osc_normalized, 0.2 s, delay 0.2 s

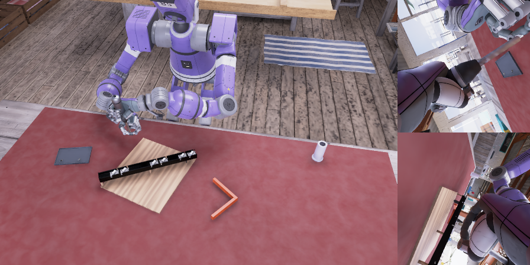R 487 -141 81, 89 38 -26, -39 92 0, 0, tips 17 40 106, 20 50 108, 6 44 65, -10 42 57. L 558 -186 219, 79 -54 -28, 57 82 4, 0, tips 36 -65 102, 20 -36 70, 6 -35 69, -9 -32 65. Base. Camera 1408 366 1082, -70 -16 -70, -21 98 -1

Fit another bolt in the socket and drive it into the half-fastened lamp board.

[-0.008, -0.012, -0.002, 0.000, 0.000, 0.000, 1.00, -0.001, -0.042, 0.009, -0.008, 0.051, 0.009, 0.000, -0.006, 0.042, 0.000, -0.004, 0.034, 0.048, 0.004, 0.056, -0.003, -0.005, 0.014, 1.00, 0.003, -0.001, 0.006, 0.000, 0.000, 0.000, 0.000, 0.000, 0.000, 0.000, 0.000, 0.000, 0.000, 0.000, 0.000]
